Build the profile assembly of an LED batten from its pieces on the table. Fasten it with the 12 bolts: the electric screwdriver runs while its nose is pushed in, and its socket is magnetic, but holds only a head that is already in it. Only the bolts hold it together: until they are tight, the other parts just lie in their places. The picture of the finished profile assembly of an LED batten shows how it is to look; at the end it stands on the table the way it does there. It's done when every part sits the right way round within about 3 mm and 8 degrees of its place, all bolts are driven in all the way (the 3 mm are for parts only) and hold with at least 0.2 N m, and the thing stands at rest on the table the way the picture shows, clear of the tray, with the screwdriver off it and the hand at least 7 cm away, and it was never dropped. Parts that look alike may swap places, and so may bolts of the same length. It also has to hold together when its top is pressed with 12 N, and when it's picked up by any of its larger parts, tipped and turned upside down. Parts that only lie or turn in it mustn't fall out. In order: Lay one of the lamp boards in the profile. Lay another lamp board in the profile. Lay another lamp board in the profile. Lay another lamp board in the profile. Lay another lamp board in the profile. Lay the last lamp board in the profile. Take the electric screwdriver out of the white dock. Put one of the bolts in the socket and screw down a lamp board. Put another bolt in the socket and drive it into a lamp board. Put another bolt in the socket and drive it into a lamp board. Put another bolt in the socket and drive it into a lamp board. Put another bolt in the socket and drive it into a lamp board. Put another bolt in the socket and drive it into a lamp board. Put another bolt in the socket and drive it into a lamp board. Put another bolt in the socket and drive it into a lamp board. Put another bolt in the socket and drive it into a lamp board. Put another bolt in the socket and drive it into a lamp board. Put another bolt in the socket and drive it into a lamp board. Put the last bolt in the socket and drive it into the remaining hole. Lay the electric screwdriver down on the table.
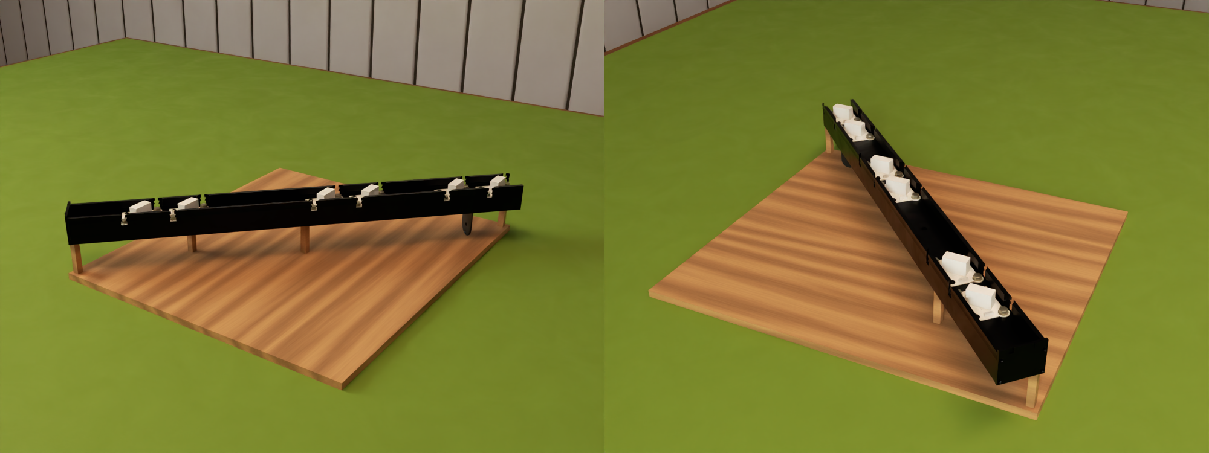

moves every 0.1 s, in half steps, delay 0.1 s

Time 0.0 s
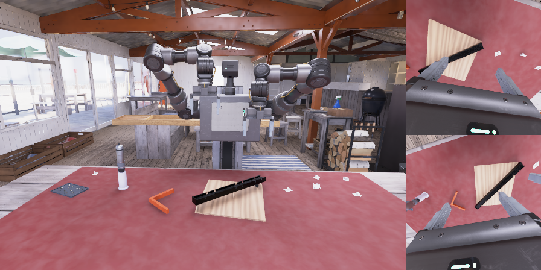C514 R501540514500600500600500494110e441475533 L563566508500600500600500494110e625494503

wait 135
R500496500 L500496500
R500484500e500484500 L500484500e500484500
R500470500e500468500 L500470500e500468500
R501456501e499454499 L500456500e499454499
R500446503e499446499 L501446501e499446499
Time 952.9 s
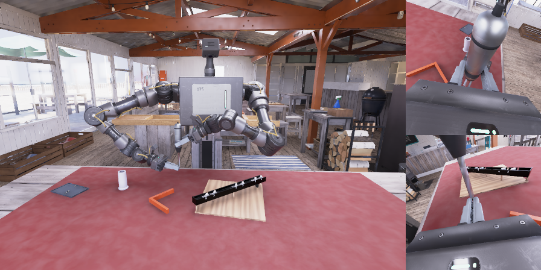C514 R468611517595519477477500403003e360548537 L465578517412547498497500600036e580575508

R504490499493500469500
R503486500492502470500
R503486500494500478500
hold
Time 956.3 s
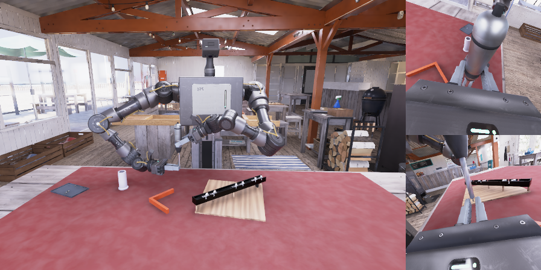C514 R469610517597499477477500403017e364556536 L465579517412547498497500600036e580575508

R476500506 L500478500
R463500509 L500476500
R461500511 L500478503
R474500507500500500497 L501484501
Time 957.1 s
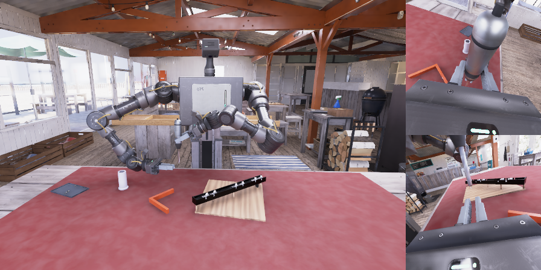C514 R461610519597499477477500403011e361552540 L465574517412547498497500600036e579570505

hold
hold
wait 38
R490496501500500503500 L507498493
R474492502 L518500484
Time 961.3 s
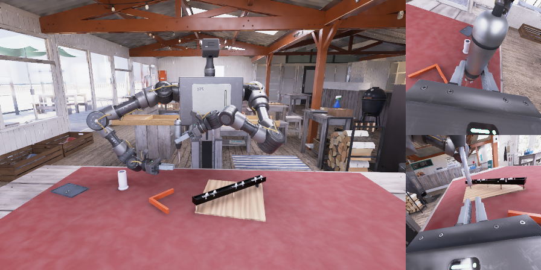C514 R460610519597500477477500403011e361552540 L465574517412547498497500600036e580570505

R484478488501500507500 L531500469
R517460465504500513500 L544500460
R550448442505500517500 L555500447
R566452430505500520500 L562502441
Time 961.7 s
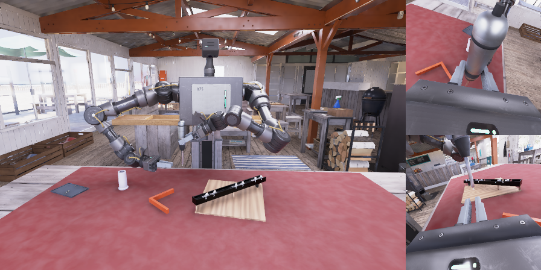C514 R462603513597508477477500403011e358544540 L473574509412547498497500600036e589569505

R570468426505500523500e515488448 L564502437
R572486424505500523500 L561502439
R575504422505500520500 L561502439
R578514419505500520500 L563502438
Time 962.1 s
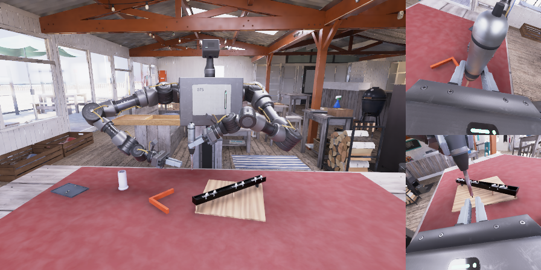C514 R477600497595522477477500403011e363544528 L485575497412547498497500600036e602567507

R576520420505500520500 L563502438
R576520420505500523500 L563502438
R575520422505500520500e572502410 L562502441
R576520420505502520500 L562502441
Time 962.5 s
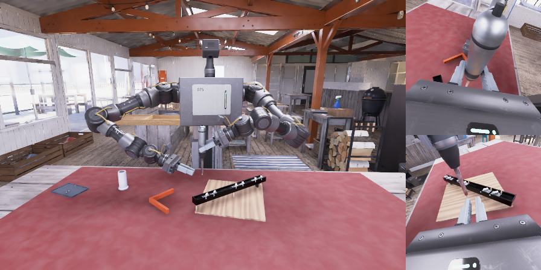C514 R492604481591536479477500403011e376547510 L498576484412547498497499600036e612564509

R573524426505502520500 L556502446
R571526433505500520500 L549502453
R561528448502500514500 L536506465
R548530467 L524512476
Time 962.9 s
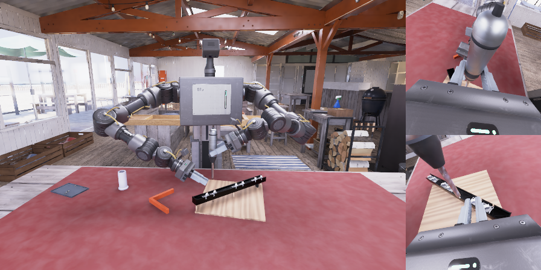C514 R507610466585548480477500403011e392547495 L509577474412547498497499600036e617560511

R535528485 L513516488
R524520494 L504516496
R513512496 L500510500
hold
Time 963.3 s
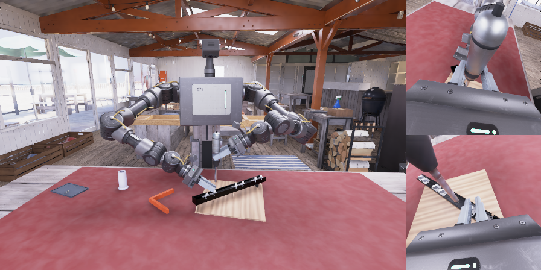C514 R512614465585548480477500403011e398551493 L510580473412547498497500600036e618561511

L501500501
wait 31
R501500501
R500504503
R500508503
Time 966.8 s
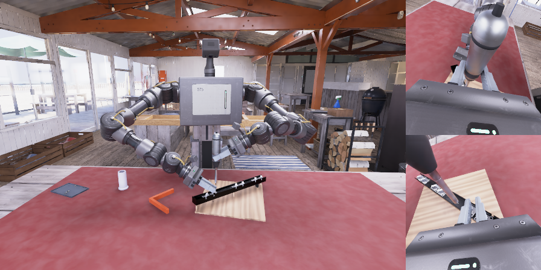C514 R512614465585548479477500403011e398551493 L510580473412547498497500600036e618561512

R499510501
R499510501
R499510501
R500512503
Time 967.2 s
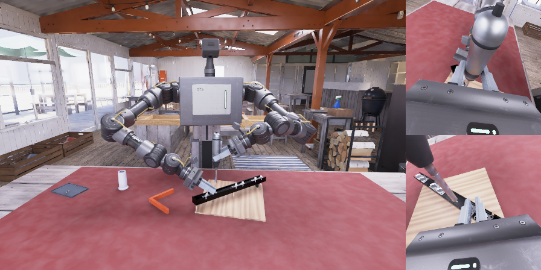C514 R512616465585548479477500403011e398553493 L510580473412547498497500600036e618561512

hold
L500498500
hold
hold
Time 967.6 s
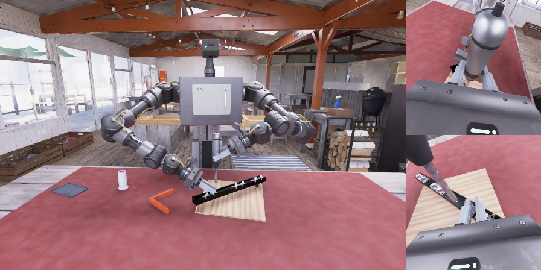C514 R512616465586547479477500403011e398553494 L510580473412547498497500600036e618561512

R497512500501500504500
hold
hold
R499512501e495526515
hold
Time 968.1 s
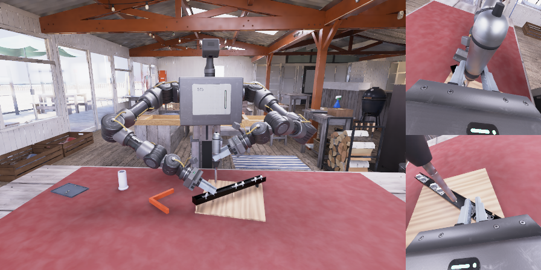C514 R512616465586547480477500403011e398554494 L510580473412547498497500600036e618561511

hold
hold
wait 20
L500500500
L499506501497500500500
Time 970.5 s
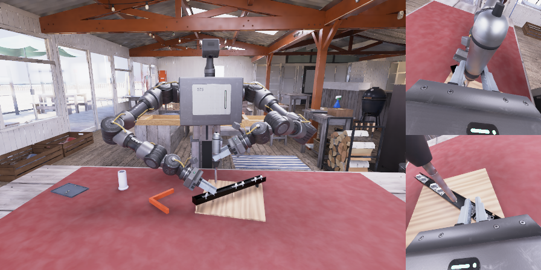C514 R512616465586547480477500403011e398556495 L510580473412547498497500600036e618561511

L497514503494500497500
L497522506492500494500
L494528508490500492500
L494532511490500495500
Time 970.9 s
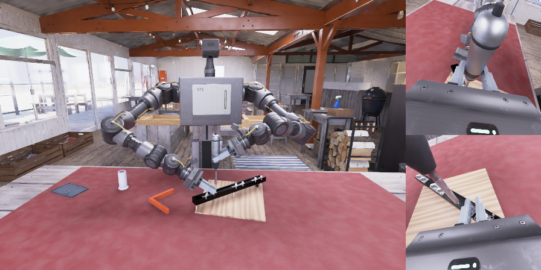C514 R512616465586547480477500403011e398556495 L509584474413550496497504600036e618563512

L494530508492500497500
L498520504
L500506500499500499500
hold
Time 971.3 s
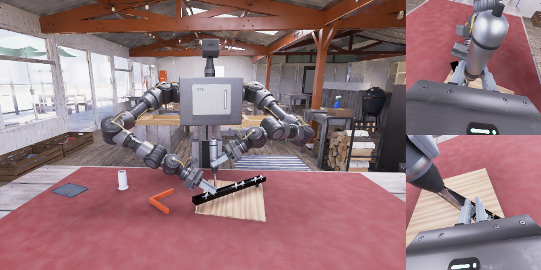C514 R512616465586547480477500403011e398556495 L508589475414551493497509600036e617565514

hold
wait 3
L500500500
L501502499
L501504499
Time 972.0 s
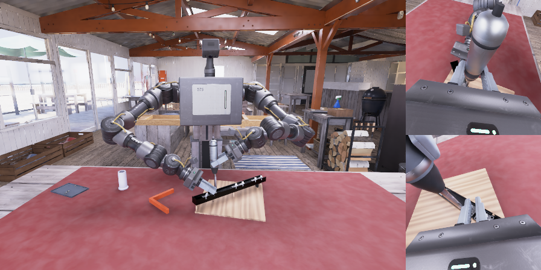C514 R512616465586547480477500403011e398556495 L508589475415552493497509600036e617565513

L500504500
L497502503
L496500504
L497500506
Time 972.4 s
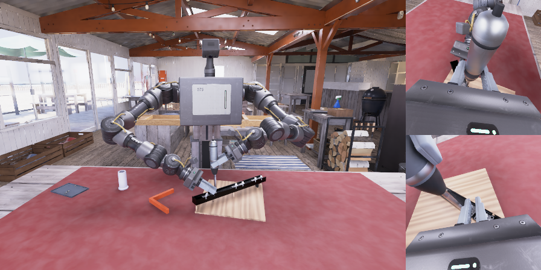C514 R512616465586547480477500403011e398556495 L508590475415552493497509600036e617566514

hold
hold
L497502503
hold
L500502500
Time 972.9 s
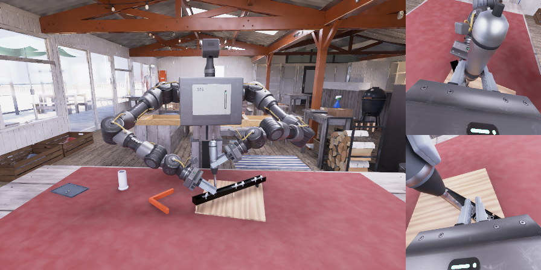C514 R512616465586547480477500403011e398556495 L508590476415553492497510599036e617566514

L503500497
L506500492507500505500
L509500486508500506500
L506500489507500505500
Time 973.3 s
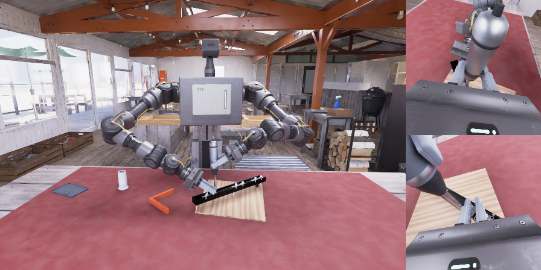C514 R512616465586547480477500403011e398556495 L508590475414551494497507600036e617566514

hold
L500500500
L499498501
hold
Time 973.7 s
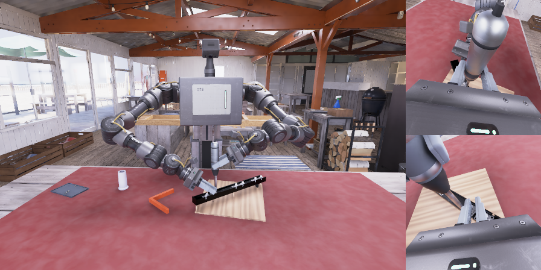C514 R512616465586547480477500403011e397556495 L509590474413550495497505600036e617566514

L499498501
hold
hold
hold
hold
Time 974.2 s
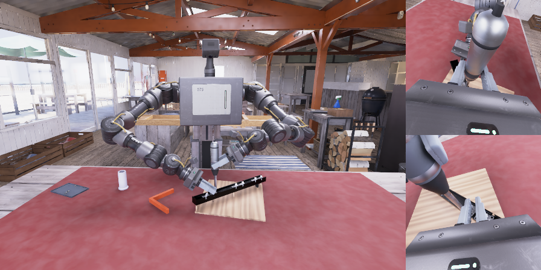C514 R512616465586547480477500403011e397556495 L509590474414550495497505600036e617566514

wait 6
L499498501
hold
hold
L501498499
hold
hold
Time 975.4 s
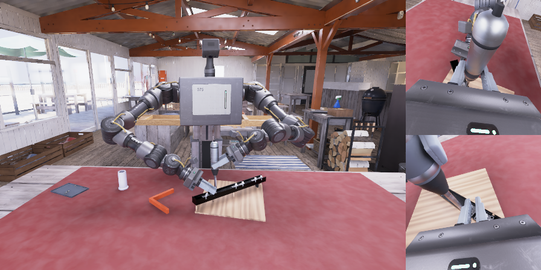C514 R512616465586547480477500403011e398556495 L509590474414550495497505600036e617566514

L500500500
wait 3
L497498500
L496500501
hold
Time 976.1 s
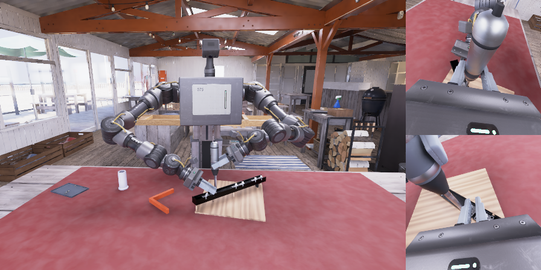C514 R512616465586547480477500403011e398556495 L508590474414550495497505600036e617566514

L499502501
L499502501
L499502499503500503500
L500500494507500505500
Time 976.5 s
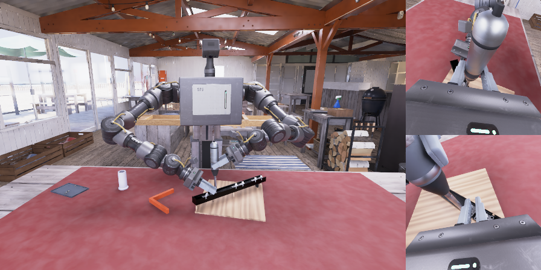C514 R512616465586547480477500403011e398556495 L508591474414550495497506600036e617566514

L503498492508500506500
L505498490508500506500
L503500492507500505500
L503500494
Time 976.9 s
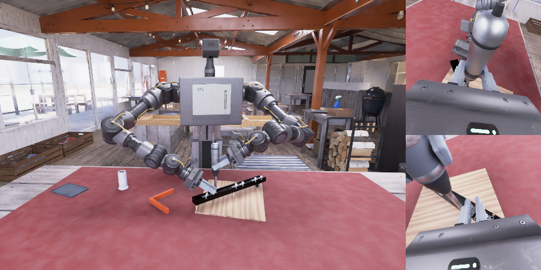C514 R512616465586547480477500403011e398556495 L509591473412548497497501600036e617566514

hold
L500500500500500503500
hold
L499500499
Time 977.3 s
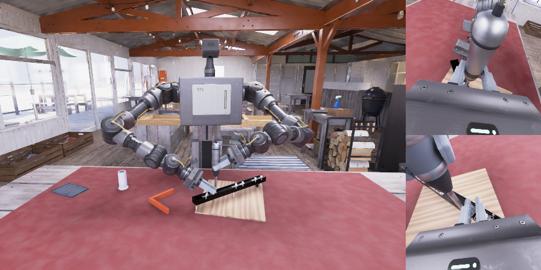C514 R512616465586547479477500403011e398556495 L510591472412547498497500600036e617566514

hold
hold
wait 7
L499504499
L501504499
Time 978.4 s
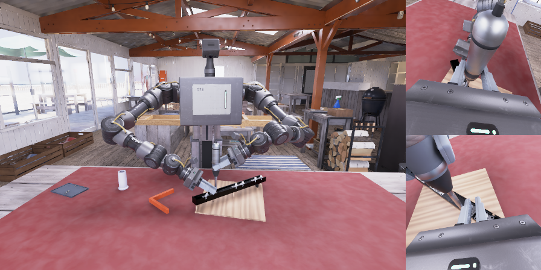C514 R512616465586547480477500403011e398556495 L510591472412547498497500600036e617566514

L501506499
L500506497500500500500
L500506497
L500506497
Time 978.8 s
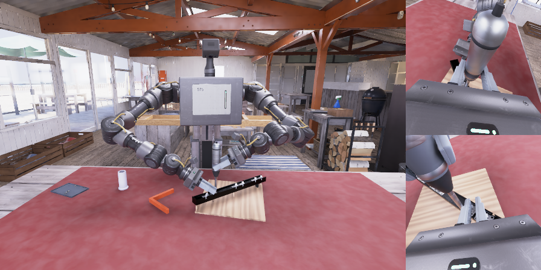C514 R512616465586547479477500403011e398556495 L510591472412547498497499600036e617566514

hold
L500508497
hold
hold
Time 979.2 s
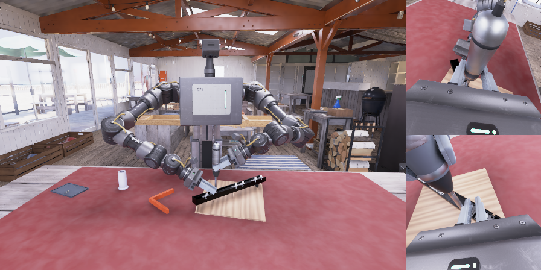C514 R512616465586547479477500403011e398556495 L510591472412547498498499600036e617566514

hold
hold
hold
L500508497
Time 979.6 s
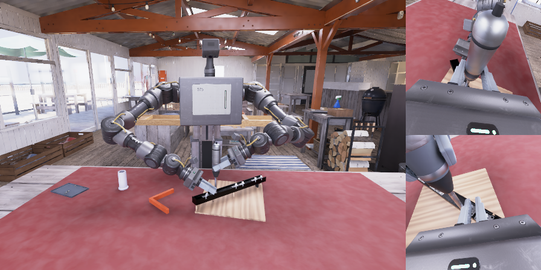C514 R512616465586547479477500403011e398556495 L510591472412547498498499600036e617566514

hold
hold
hold
hold
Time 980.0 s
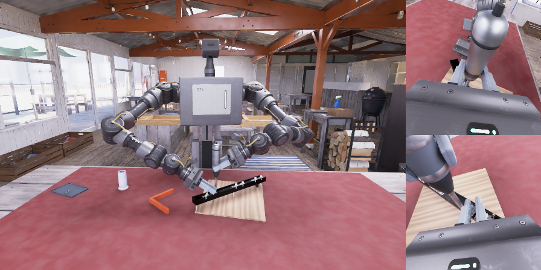C514 R512616465586547479477500403011e398556495 L510592472412547498498499600036e617566514

hold
L500508497
hold
hold
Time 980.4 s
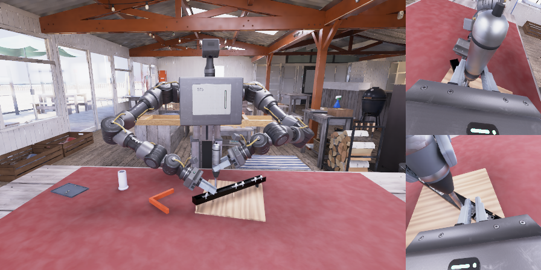C514 R512616465586547479477500403011e398556495 L510592472412547498498499600036e617567514

hold
hold
hold
L500508497
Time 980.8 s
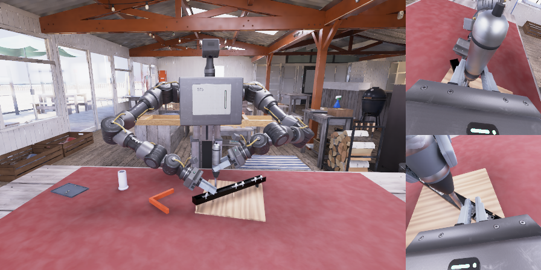C514 R512616465586547479477500403011e398556495 L510592472412547498498499600036e617567514

hold
hold
hold
hold
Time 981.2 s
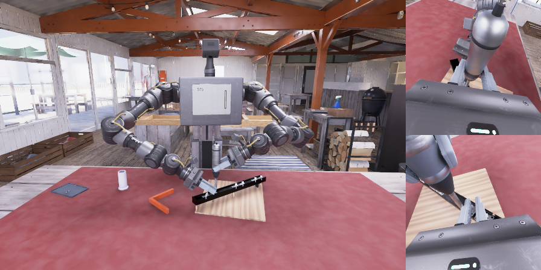C514 R512616465586547479477500403011e398556495 L510592472412547498498499600036e617567514

Le512480495
hold
L500506500
L500508500
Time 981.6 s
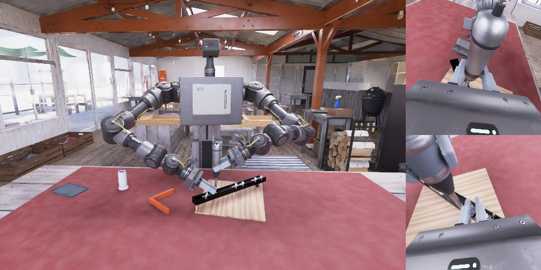C514 R512616465586547479477500403011e398556495 L510592472412547498497500600036e618564514

hold
hold
hold
hold
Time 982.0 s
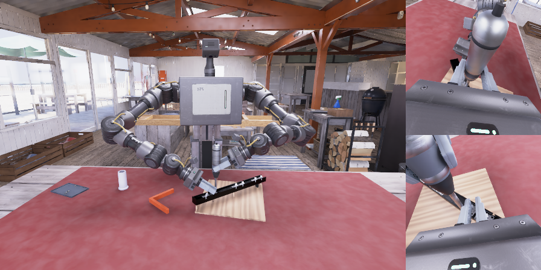C514 R512616465586547480477500403011e398556495 L510592473412547498497500600036e619564514

hold
hold
hold
L501506499
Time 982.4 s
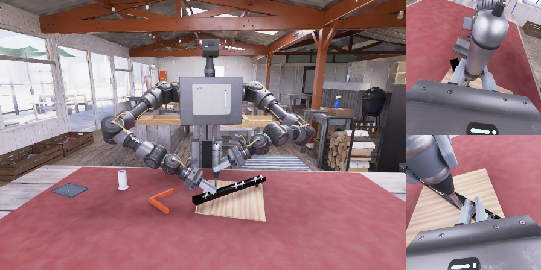C514 R512616465586547480477500403011e398556495 L510592473412547498497500600036e619564514

L501502499
L501498499
L501496499
hold
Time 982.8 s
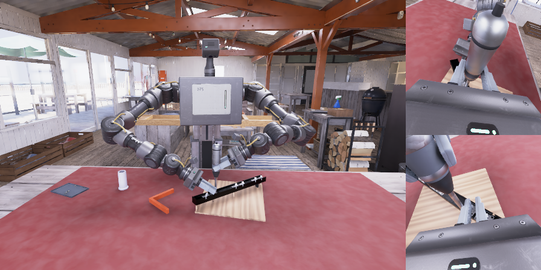C514 R512616465586547480477500403011e398556495 L510592473412547498497500600036e619564514

L501502499
L501506499
L501510499
L500512500
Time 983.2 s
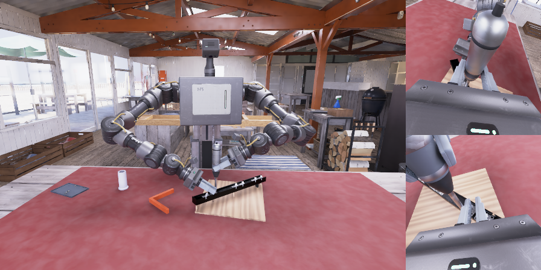C514 R512616465586547479477500403011e398556495 L510592473412547498497500600036e619564514

hold
R497514500
hold
hold
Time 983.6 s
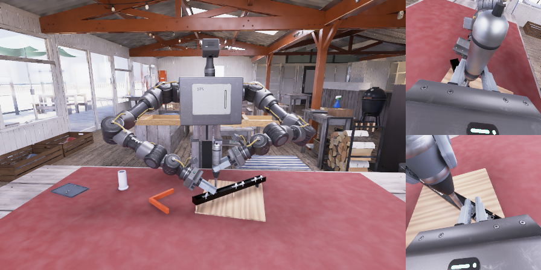C514 R512616465586547480477500403011e398556495 L510592473412547497497500600036e619564514

hold
L501502499
L501494499
L501488499
